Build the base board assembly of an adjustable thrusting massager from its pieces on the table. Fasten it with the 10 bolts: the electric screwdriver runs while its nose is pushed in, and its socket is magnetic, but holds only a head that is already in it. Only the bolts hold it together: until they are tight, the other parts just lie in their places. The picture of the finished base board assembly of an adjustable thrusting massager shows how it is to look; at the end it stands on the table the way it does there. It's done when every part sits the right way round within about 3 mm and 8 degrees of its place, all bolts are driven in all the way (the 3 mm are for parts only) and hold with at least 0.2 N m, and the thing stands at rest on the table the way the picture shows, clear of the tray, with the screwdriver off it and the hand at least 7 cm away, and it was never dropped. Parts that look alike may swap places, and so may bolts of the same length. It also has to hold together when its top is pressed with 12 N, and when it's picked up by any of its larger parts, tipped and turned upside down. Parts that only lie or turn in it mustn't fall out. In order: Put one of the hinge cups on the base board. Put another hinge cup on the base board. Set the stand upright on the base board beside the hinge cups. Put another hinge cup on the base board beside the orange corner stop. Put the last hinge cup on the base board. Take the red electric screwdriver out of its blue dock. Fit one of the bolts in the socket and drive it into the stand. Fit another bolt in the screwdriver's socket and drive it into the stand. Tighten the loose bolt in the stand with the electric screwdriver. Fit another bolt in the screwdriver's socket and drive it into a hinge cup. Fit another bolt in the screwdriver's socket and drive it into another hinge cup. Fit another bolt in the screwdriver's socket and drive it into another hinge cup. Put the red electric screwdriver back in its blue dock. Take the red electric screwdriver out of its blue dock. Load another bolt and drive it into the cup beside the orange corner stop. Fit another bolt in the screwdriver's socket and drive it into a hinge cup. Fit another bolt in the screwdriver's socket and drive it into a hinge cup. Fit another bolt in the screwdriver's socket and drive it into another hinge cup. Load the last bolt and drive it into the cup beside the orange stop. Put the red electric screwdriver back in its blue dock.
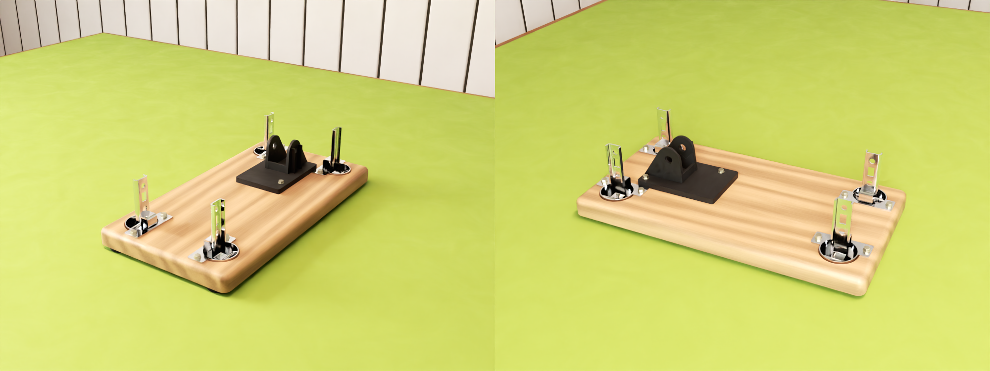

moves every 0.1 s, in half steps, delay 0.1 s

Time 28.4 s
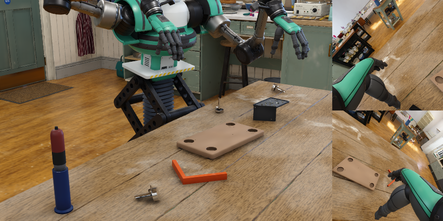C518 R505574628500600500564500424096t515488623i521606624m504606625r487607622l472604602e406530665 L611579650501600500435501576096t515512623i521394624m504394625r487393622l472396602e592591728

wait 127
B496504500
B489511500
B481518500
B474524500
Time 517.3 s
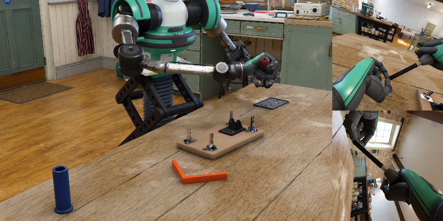C518 R607598647588531464548443567000t535563603i520536570m505535570r491530567l479528566e471585655 L600619680495558419402513515000t518459606i520447607m506455564r490458557l478459552e593611806

L496498498493478476500t501496498e469526478
Rt499503499 L497498499494480478500
Ri501507487l500511481 L497498499496486484500
hold
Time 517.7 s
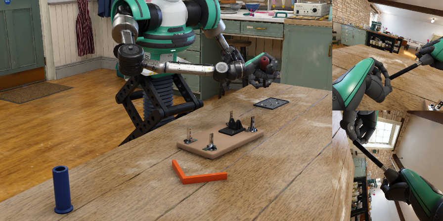C518 R607598647588532464548443567000t535563603i520537570m505535570r491530567l479529566e471584655 L600619680515554417404528501000t518459606i520447607m506455564r490458557l478459552e587617803

hold
hold
Rl499510481
Li500502499
Lt501497498m500501501l501500501
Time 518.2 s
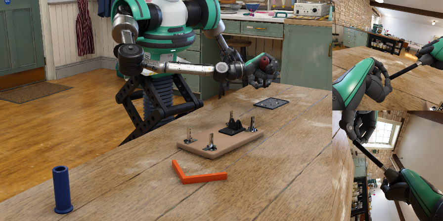C518 R607598647588532464548443567000t535563603i520536570m505535570r491530567l479529566e471584655 L600619680517553417405530499000t518459606i520447607m506455564r490458557l478459552e586618802

L500498500t501498499i500501500m500501502r500501501
L499500503m500501503r500501502l501501502
L501502506m500500503r500501503
L500506509l500501502
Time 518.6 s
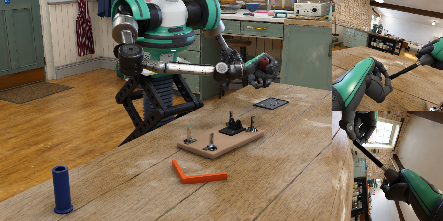C518 R607598647588532464548443567000t535563603i520536570m505535570r491530567l479529566e471585655 L600619681517553417405530499000t518459606i519447608m506456567r490459559l479460554e586618802

L501508511t500499499m500500502r500500502
L502508512i499500500m500500502l500500502
L504508511r500500501
Lt499499500m500500501r500501501
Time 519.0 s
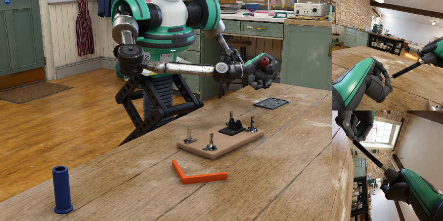C518 R607598647588531464548443567000t535563603i520536570m505535570r491530567l479529566e471585655 L601621683517553417405530499000t518459606i519447608m506456569r490459561l479460556e586617804

L499502503i500501499m500500501
L498502501m500500501r500500501
L500498500m500500501
Ri502507486
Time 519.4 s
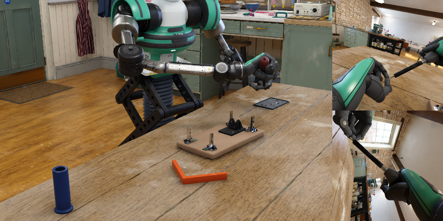C518 R607598647588532464548443567000t535563603i520536570m505535570r491530567l479529566e471585655 L601622683518553417405530499000t517459606i519447607m506456570r490459563l479460556e586617805

hold
Rr498510482
hold
Ri501507487 Ll500500501
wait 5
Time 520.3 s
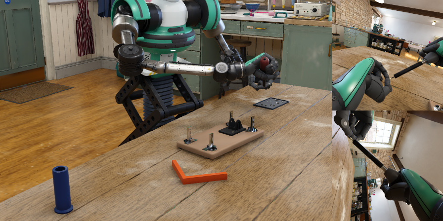C518 R607598647588532464548443567000t535563603i520536570m505535570r491530567l479529566e471585655 L601621683518553417405530499000t517459606i519447607m506457570r490459563l478460557e586617805

hold
hold
Ri500507487
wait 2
Rr499510483
Lm500500501
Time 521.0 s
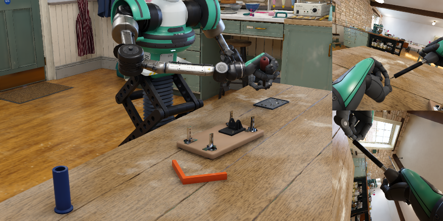C518 R607598647588532464548443567000t535563603i520536570m505535570r491530567l479529566e471585655 L601621683518553417405530499000t517459606i519447607m506457571r490459563l478460557e586617805

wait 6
Ri501507486
hold
hold
hold
hold
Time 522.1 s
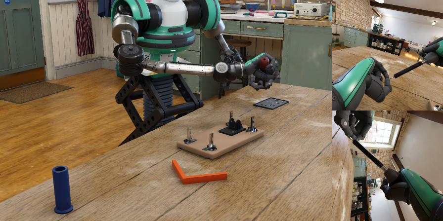C518 R607598647588532464548443567000t535563603i520536570m505535570r491530567l479529566e471585655 L601621683518553417405530499000t517459606i519447607m507457571r490459563l478460557e586617805

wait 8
Rm500508486
hold
hold
hold
hold
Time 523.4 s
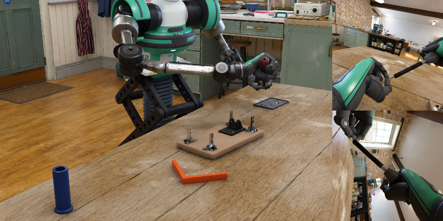C518 R607598647588532464548443567000t535563603i520536570m506535570r491530567l479529566e471585655 L601621683518553417405530499000t517459606i519447607m507457571r490459563l478460557e586617805

Ri501507487
hold
hold
hold
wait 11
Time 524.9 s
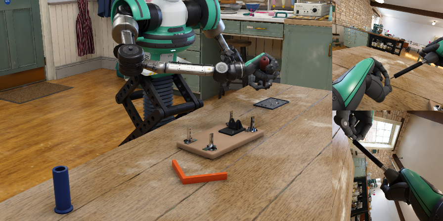C518 R607598647588532464548443567000t535563603i520536570m506535570r491530567l479529566e471585655 L601621683518553417405530499000t517459606i519447607m507457571r490459563l478460557e586617805

hold
Rl499510482
hold
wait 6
Rl500511482
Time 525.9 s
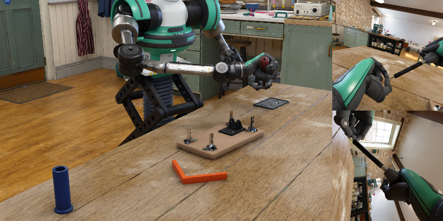C518 R607598647588532464548443567000t535563603i520536570m506535570r491530567l479529566e471585655 L601621683518553417405530499000t517459606i519447607m507457571r490459563l478460557e586617805

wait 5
Rr499510482
hold
Rl499510482
hold
hold
hold
Rm499508486
hold
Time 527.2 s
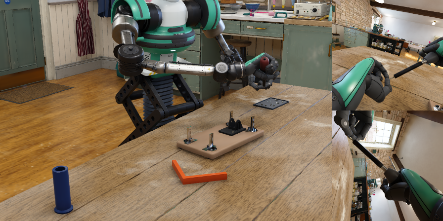C518 R607598647588532464548443567000t535563603i520536570m506535570r491530567l479529566e471585655 L601621683518553417405530499000t517459606i519447607m507457571r490459563l478460557e586617805

hold
hold
hold
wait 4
R493486488 L501502511503500505500t501493496i501507496m500500499l501500499
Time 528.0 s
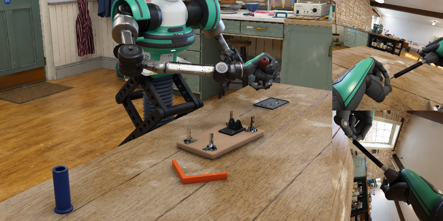C518 R607598647588532464548443567000t535563603i520536570m505535570r491530567l479529566e471585655 L601621683518553417405530499000t517459606i519447607m507457571r490459563l478460557e586617805

R489472472498498501500 L506506522506498515500t502486491i503513491m500500498r500500498l501500498
R478466469487494501500r498510483 L511508535509496525500t503481486i504517487m500500497r500500497l500500498
R468474477474490503500 L515508547512494530500m500500497l500500498
R463482484468486504500 L515508551515494531500m500500497r500500497l500500498
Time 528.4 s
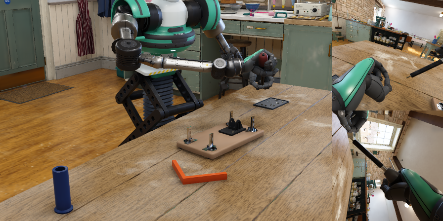C518 R604593642589529464546448572000t535563603i520536570m505535570r491530567l479529566e469579653 L603623689512559420402518498000t518458606i519448607m507457569r490459561l479460555e586615808

R464486488465484504500m500508487 L513510552518492531500t503481486m500500497l500499498e519476529
R464488488465484504500 L512512553520488530500i504517487m500500497r500499497l500499498
R464490488465486504500 L514510554521486529500l500499498
R463492491465486504500 L513510552524482526500i504518487m500499498l500499498
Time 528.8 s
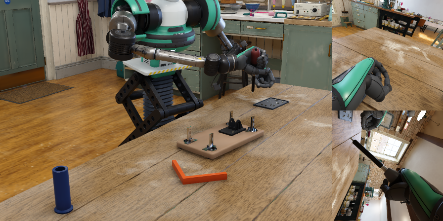C518 R596590639592522467538470587000t535563603i520536570m505535570r491530567l479529566e463570650 L606626700503570429400496492000t518457606i519448607m507457565r490459558l478459552e589611815

R461492492465484504500 L513510550525480520500r500499499
R463490491465484504500 L512510546528478516500m500499499e508504482
R464488493465484504500l499510482 L513508543528478514500t503481486i504517487m500499499r499499499
R464488493465484504500m500507486 L512508541528476512500t503483488i503516489m500499499r499499499l500500499
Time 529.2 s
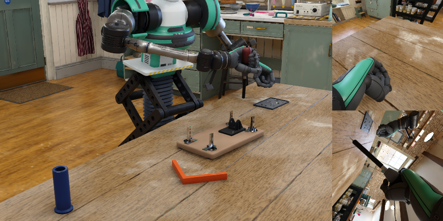C518 R588589638595515473528495596000t535563603i520536570m505535570r491530567l479529566e458563649 L608629711501582443404484475000t518457606i519448607m507455563r490458556l478458551e591610815

R463488491467486503500 L511510540528474512500t503481487i504517488
R471502493473488501500r499510483 L510508534526476509500t503485489i503514490m500501501r500500501l500501501
R479522496482492501500 L508506526520480507500t501495495i501505496m500502507r500501504l501501503
R485534497488494502500 L503504517516484505500t500500499i500499500m500502509r500502508l501502507e560454484
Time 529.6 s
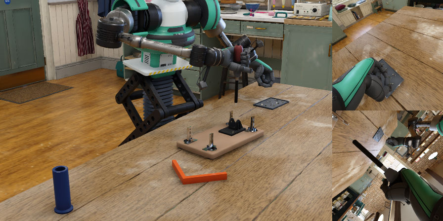C518 R581588636597510479519516597000t535563603i520536570m506535570r491530567l479529566e453559649 L611631720503591459412483457000t517457606i519448607m507455563r490457556l478459551e591612809

R489540497490496503500 L504506519518482504500t500506500i499494501r500501505l501502505e616392489
R496548498 L512508530520478503500i499494501e619364483
R500552500 L514508536522474506500m500500502r500500502l500500502e589376475
R500542500 L513508534524472505500t500504500i500497500m499500502l500500502e562392467
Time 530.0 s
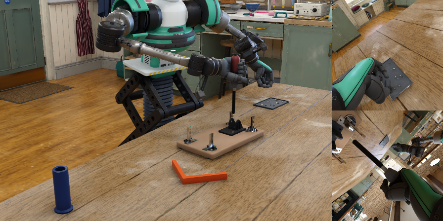C518 R579598636598510481516522596000t535563603i520536570m506535570r491530567l479529566e453562649 L612633725506596471419487443000t517463606i519443608m507457571r490459563l479461557e608595805

R500528500 L511508535525472504500i500497500m499500502r500500502e543408462
R498514501 L511508535524472505500t500503500l500500502e532424463
L509512532522474506500i499498500r500501501e522444467
L508522523516482505500
